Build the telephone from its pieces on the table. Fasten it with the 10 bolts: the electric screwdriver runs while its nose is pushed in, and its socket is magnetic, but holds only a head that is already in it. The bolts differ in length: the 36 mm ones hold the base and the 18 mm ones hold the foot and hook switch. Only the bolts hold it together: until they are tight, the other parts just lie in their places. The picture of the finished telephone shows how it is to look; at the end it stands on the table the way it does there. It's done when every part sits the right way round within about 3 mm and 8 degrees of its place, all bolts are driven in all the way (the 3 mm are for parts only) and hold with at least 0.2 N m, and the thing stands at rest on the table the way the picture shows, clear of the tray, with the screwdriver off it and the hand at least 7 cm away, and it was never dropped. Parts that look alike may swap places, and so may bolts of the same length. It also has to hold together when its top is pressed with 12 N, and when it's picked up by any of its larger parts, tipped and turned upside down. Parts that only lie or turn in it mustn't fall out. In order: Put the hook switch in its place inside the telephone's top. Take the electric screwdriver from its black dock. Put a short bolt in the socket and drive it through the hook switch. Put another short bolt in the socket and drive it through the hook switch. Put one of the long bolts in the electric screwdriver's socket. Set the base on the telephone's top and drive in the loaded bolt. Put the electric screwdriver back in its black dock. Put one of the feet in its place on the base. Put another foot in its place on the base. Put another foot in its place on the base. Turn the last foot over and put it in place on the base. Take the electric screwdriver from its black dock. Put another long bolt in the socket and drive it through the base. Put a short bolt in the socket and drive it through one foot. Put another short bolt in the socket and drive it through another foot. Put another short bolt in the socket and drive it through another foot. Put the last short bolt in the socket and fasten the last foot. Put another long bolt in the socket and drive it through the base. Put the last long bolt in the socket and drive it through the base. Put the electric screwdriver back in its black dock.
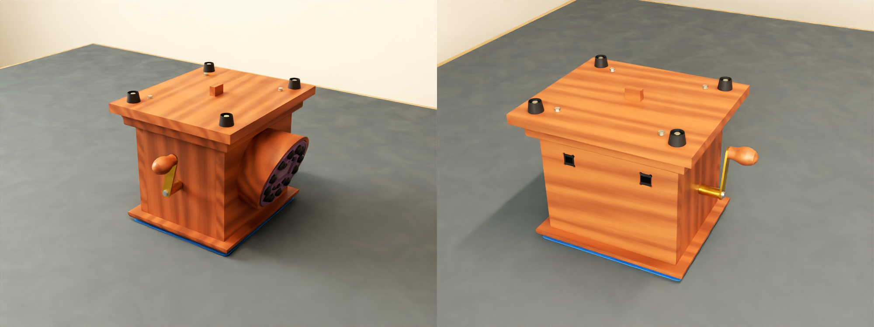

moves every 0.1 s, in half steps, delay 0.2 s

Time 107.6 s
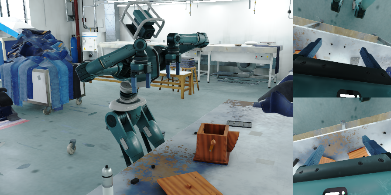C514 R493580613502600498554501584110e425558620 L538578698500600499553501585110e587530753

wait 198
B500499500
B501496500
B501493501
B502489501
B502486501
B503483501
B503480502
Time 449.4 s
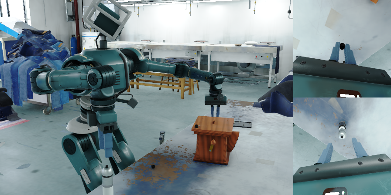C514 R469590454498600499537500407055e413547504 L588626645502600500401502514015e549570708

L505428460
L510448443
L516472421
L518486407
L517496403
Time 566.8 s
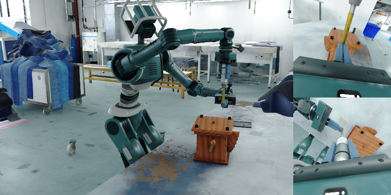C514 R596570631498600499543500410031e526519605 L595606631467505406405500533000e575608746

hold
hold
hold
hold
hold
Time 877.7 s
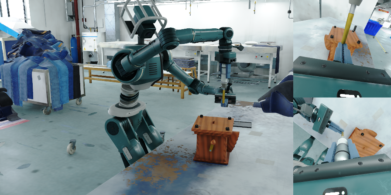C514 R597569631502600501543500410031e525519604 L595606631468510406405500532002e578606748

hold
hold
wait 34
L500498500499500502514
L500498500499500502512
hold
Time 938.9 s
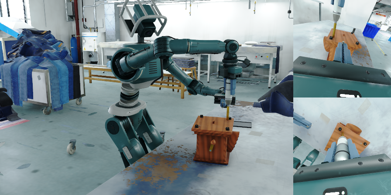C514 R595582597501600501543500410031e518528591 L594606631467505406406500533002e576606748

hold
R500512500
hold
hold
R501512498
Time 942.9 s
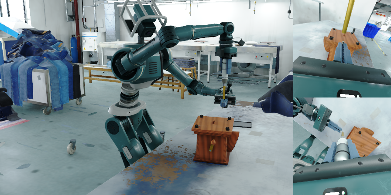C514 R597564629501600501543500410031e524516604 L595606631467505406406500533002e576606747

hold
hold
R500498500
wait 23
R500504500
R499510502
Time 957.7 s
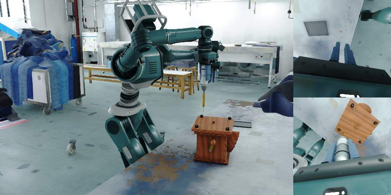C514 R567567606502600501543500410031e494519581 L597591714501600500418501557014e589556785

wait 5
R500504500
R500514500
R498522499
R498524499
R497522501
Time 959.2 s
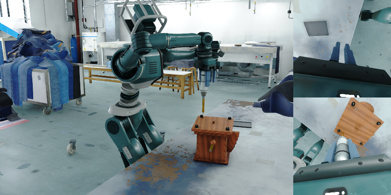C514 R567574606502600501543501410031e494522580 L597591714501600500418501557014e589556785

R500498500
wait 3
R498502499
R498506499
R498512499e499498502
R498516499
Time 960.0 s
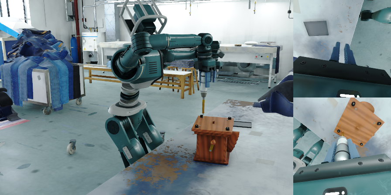C514 R567575606502600501543500410031e494522580 L597591714501600500418501557014e589556785

R498516499
R500514500
R500514500499500502500
R500514500
R500512500
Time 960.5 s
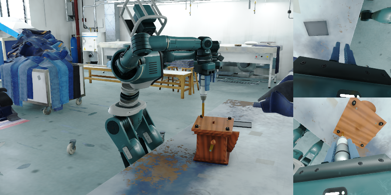C514 R567579606502600502543501410031e494523579 L597591714501600500418501557014e589557785

R500514500
R501514498
hold
hold
R500510500
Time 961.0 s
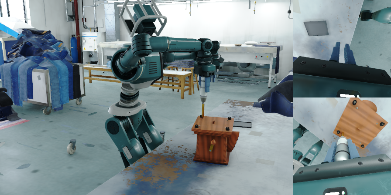C514 R567581606501600501543501410031e495524579 L597591714501600499418501557014e589557785

hold
R500510500
R498510499
hold
R498510499
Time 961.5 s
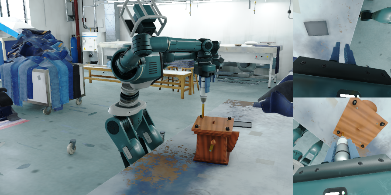C514 R567581606501600501543500410031e495524580 L597591714501600500418501557014e589557785

hold
R499512497
hold
hold
hold
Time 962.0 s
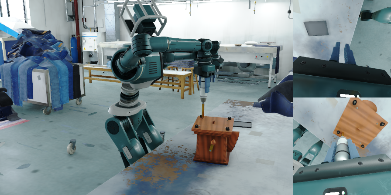C514 R567581606502600501543500410031e495524579 L597591715501600499418501557014e589557785

hold
hold
hold
hold
hold
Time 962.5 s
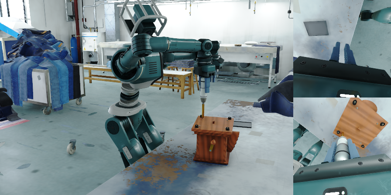C514 R567582606501600501543500410031e495524579 L597591715501600499418501557014e589557785

R500510500
hold
hold
R498510499
hold
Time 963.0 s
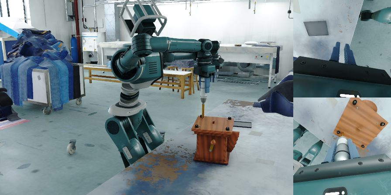C514 R567582606501600501543500410031e495524579 L597591714501600500418501557014e589557785

hold
hold
R499512497
hold
hold
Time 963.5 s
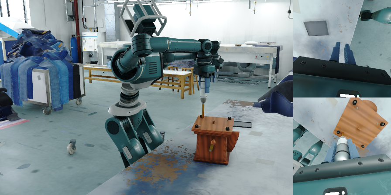C514 R567582606502600501543500410031e495524579 L597591714501600500418501557014e589557785

hold
hold
hold
hold
hold
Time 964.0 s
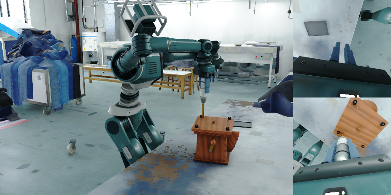C514 R567582606502600501543500410031e495524579 L597591714501600499418501557014e589557785

hold
R498510499
hold
hold
hold
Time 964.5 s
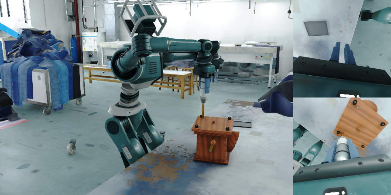C514 R567582606502600501543500410031e495524579 L597591714501600500418501557014e589557785

R500510500
R500512500
hold
hold
R498510499
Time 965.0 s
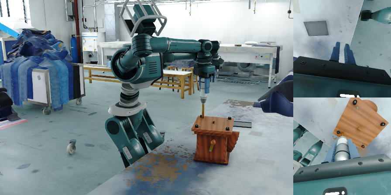C514 R567582606502600501543500410031e495524579 L597591714501600500418501557014e589557785

hold
R498512499
hold
R499510497
hold
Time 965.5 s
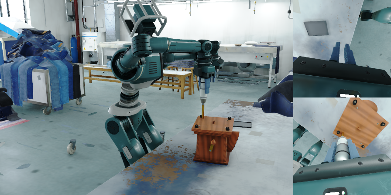C514 R567583606502600501543500410031e495524579 L597591714501600500418501557014e589557785

hold
hold
hold
hold
hold
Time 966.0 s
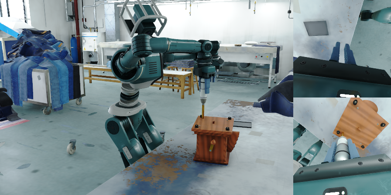C514 R567583606502600501544500410031e495524579 L597591714501600500418501557014e589557785

hold
hold
hold
hold
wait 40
R500508500
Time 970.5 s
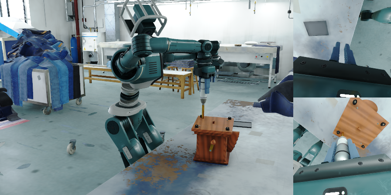C514 R567583606502600501543500410031e495524579 L597591714501600500418501557014e589557785

R500504500
R498498499
R499488497
R499476497
R498460496
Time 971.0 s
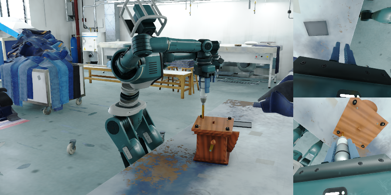C514 R567582606502600501543500410031e495524579 L597591714501600500418501557014e589557785

R492448494
R478450486
R463452473e457488493
R447458460
R436466452
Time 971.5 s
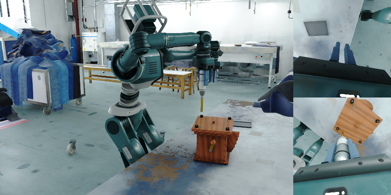C514 R564572603501600501543500410031e492522579 L597591714501600500418501557014e589557785

R429478448500500500500
R427482447
R436486452
R449488461
R464490471 L500502500
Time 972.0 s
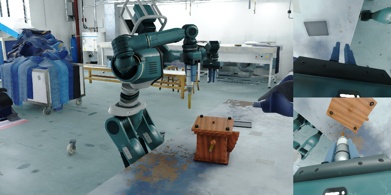C514 R547565590502600501543500410031e475525575 L597591714501600500418501557014e589557785

R476494482
R488496489
hold
hold
hold
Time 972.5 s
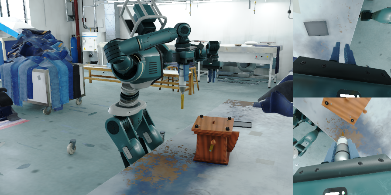C514 R539563585502600501543500410031e466530573 L597591714501600500418501557014e589557785

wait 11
B500499500
B499496500
B499491500
B498486500
B497482500
B496478500
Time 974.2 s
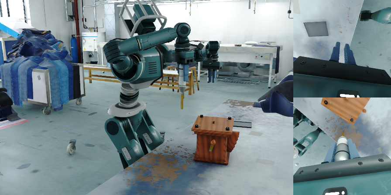C514 R539563583501600501543500410031e466530572 L596591713501600499418501557014e588557784

B496474500
B496470499
B495467499
B495465500
B495463500
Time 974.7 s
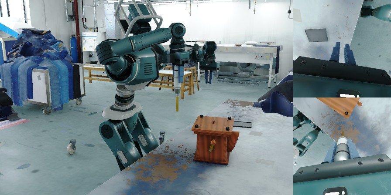C514 R532563573501600501543500410031e459530562 L590591703501600500418501557014e581557773

B494462500
B494461499
B494460499
B494461500
B494463500
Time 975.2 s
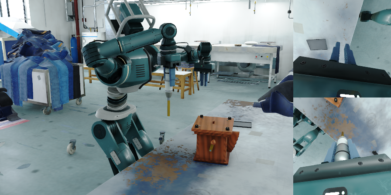C514 R521563556501600501543500410031e448530545 L579591686501600500418501557014e571557757

B495465500
B495466499
B496469500
B496473500
L501500503 B496476500
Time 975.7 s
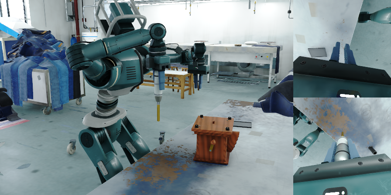C514 R510563540501600501543500410031e437530529 L568591669501600500418501557014e560557740

B497480499
B498484500
B498488500
B499493500
hold
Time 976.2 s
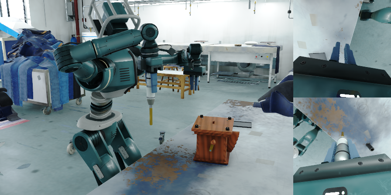C514 R503563529502600501543500410031e430530519 L561591659501600500418501557014e554557730

hold
hold
hold
hold
hold
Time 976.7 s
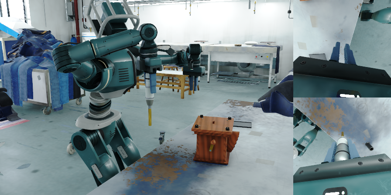C514 R503563528501600501543500410031e429530517 L561591658501600500418501557014e553557729

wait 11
R499498497
R497498491
R490500479
R484502466
R476502449
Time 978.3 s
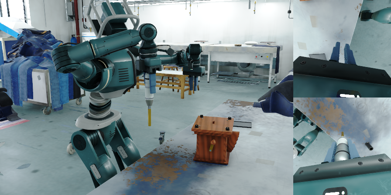C514 R502563527501600501543500410031e429530517 L561591658501600500418501557014e553557728

R467504430
R461506414
R459508410
R460506411
R458506408
